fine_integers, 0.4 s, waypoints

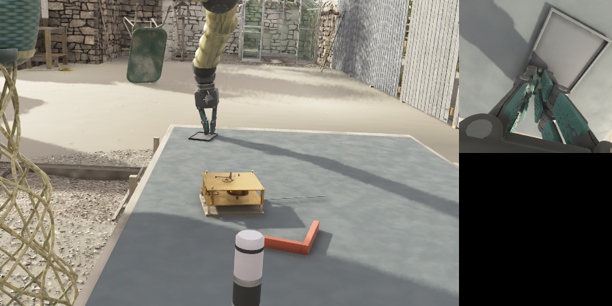R 863 40 28, 15 -2 -99, -62 78 -11, 10. Camera -397 -1291 428, 69 67 -26, 70 -71 5
86265,4047,2817,-9923,28388,-1013,959

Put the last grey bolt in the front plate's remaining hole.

86372,4132,2303,-9921,28387,-1014,981
